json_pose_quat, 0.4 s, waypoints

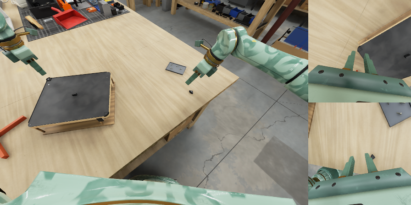R 580 -128 865, 0 40 -92, 82 -53 -23, 32. L 541 563 900, 0 1 -100, -50 -87 0, 27. Base. Camera 172 6 1276, 54 5 -84, 9 -100 0
{"right": {"position": [0.580, -0.128, 0.865], "rotation": [0.179, -0.869, -0.452, -0.094], "gripper": 0.032}, "left": {"position": [0.541, 0.563, 0.900], "rotation": [0.003, -0.966, 0.259, 0.002], "gripper": 0.027}, "base": [0.000, 0.000, 0.000]}

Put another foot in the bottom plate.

{"right": {"position": [0.592, -0.159, 0.809], "rotation": [0.000, -0.936, -0.353, -0.001]}}
